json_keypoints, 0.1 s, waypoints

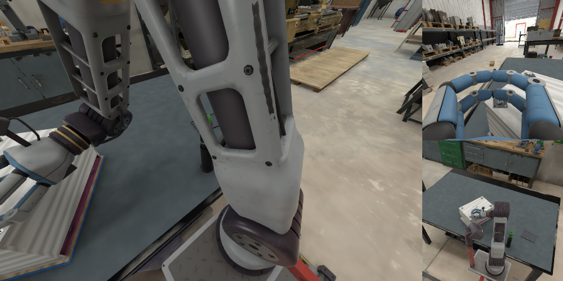R 585 373 221, -37 93 -9, 93 36 -5, 0, tips 18 -8 130, 18 6 130, -18 8 131, -18 -9 131. Base. Camera 311 138 443, 53 -45 -72, -65 -76 0
{"arm": {"points": [628.9, 262.4, 231.7, 575.5, 369.8, 221.9, 594.1, 377.1, 220.9], "thumb": [18.4, -7.5, 129.6], "index": [18.4, 6.0, 129.5], "middle": [-18.4, 8.1, 130.9], "ring": [-18.4, -9.3, 130.8]}, "base": [0.0, 0.0, 0.000]}

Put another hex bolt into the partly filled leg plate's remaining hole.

{"arm": {"points": [625.3, 273.7, 228.6, 572.5, 381.8, 222.3, 591.1, 388.9, 221.3], "thumb": [18.4, -6.5, 130.7], "index": [18.4, 4.8, 128.8], "middle": [-18.4, 4.3, 128.9], "ring": [-18.4, -5.4, 128.8]}, "base": [0.0, 0.2, 0.000]}
